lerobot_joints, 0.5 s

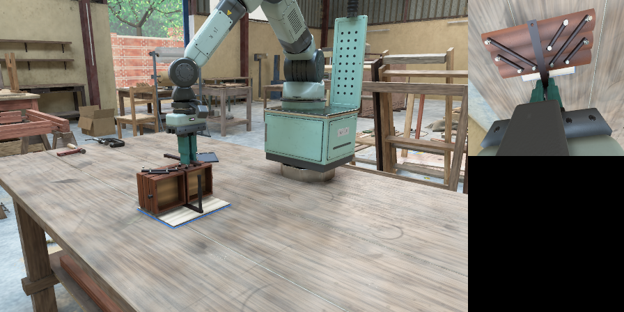R joints -16 48 -27 100 -146 -40 -121, 499 -47 148, 0 3 -100, -100 -2 0, 11. Camera 1030 668 389, -68 -69 -26, -71 70 -1
{"j1.pos": -16.3, "j2.pos": 47.7, "j3.pos": -26.7, "j4.pos": 100.4, "j5.pos": -146.4, "j6.pos": -40.1, "j7.pos": -120.7, "grip.pos": 12}

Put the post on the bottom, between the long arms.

{"j1.pos": -15.8, "j2.pos": 48.8, "j3.pos": -25.9, "j4.pos": 100.5, "j5.pos": -145.7, "j6.pos": -38.8, "j7.pos": -121.3, "grip.pos": 8}
